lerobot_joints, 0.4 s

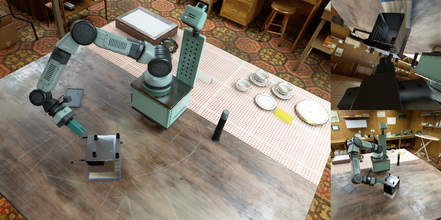R joints 49 60 32 88 24 75 12, 452 -97 217, -12 87 -47, -79 -37 -49, 6. Camera 862 542 1198, -58 -33 -75, -59 80 10
{"j1.pos": 49.1, "j2.pos": 60.1, "j3.pos": 32.0, "j4.pos": 88.0, "j5.pos": 23.6, "j6.pos": 75.1, "j7.pos": 11.8, "grip.pos": 6}

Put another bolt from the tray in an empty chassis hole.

{"j1.pos": 38.2, "j2.pos": 66.4, "j3.pos": 29.6, "j4.pos": 78.4, "j5.pos": 31.8, "j6.pos": 86.5, "j7.pos": 37.5, "grip.pos": 0}
